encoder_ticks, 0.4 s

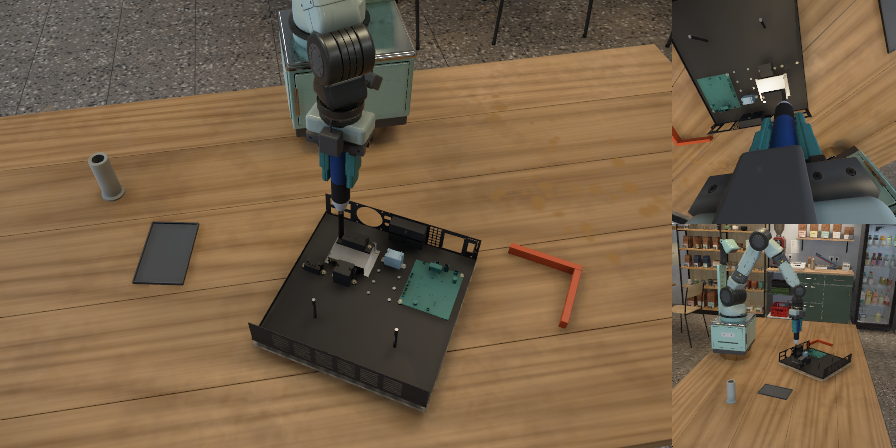R joints 29 26 28 126 -26 31 51, 381 -69 216, 3 -2 -100, -53 -85 1, 32. Camera 1050 -164 892, -64 8 -76, 15 99 -2
2374,2344,2366,3483,1756,2403,2628,32

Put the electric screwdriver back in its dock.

2397,2324,2383,3482,1779,2426,2601,22
